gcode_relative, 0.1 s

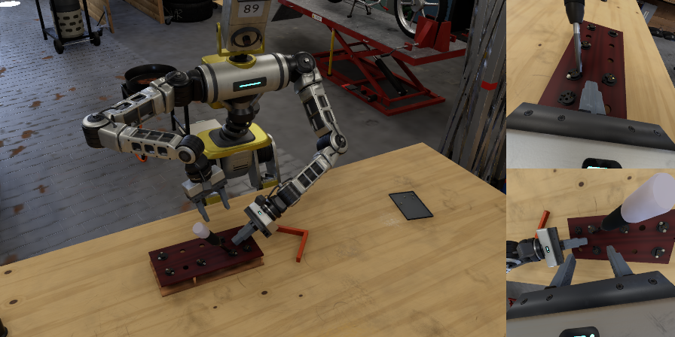R 419 -246 951, 14 25 -96, 15 -96 -23, 58. L 418 -185 818, 4 -85 -53, -100 -4 -1, 0. Base. Camera 1428 -606 1794, -76 36 -55, 42 91 0

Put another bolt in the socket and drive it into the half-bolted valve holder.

T1 G91 G1 X0.8 Y1.0 Z-0.8 A0.3 B1.7 C-5.8 S58.2
T2 G91 G1 X0.0 Y0.0 Z0.0 A0.0 B0.0 C0.0 S0.3
